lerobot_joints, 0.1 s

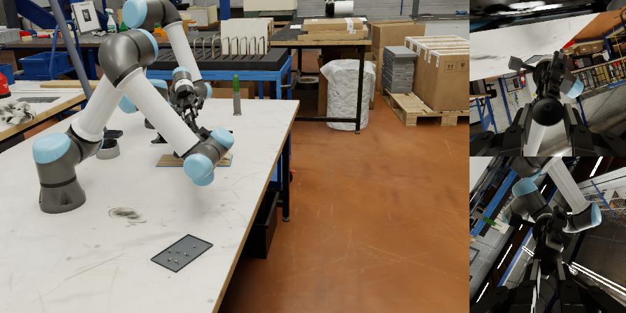R joints -4 39 101 13 34 -162, 431 -111 196, -40 85 34, -47 -51 72, 17. L joints 27 20 135 220 54 -31, 408 -63 215, 40 -85 -34, 91 32 27, 37. Camera 982 -1584 703, -24 89 -38, 97 24 -4
{"right_j1.pos": -3.8, "right_j2.pos": 39.0, "right_j3.pos": 101.1, "right_j4.pos": 12.8, "right_j5.pos": 34.4, "right_j6.pos": -162.0, "right_grip.pos": 20, "left_j1.pos": 26.8, "left_j2.pos": 20.1, "left_j3.pos": 135.2, "left_j4.pos": 220.3, "left_j5.pos": 54.4, "left_j6.pos": -31.5, "left_grip.pos": 43}

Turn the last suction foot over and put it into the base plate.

{"right_j1.pos": -3.6, "right_j2.pos": 39.1, "right_j3.pos": 100.7, "right_j4.pos": 12.9, "right_j5.pos": 34.7, "right_j6.pos": -161.6, "right_grip.pos": 38, "left_j1.pos": 26.8, "left_j2.pos": 20.2, "left_j3.pos": 135.1, "left_j4.pos": 220.3, "left_j5.pos": 54.4, "left_j6.pos": -31.5, "left_grip.pos": 38}
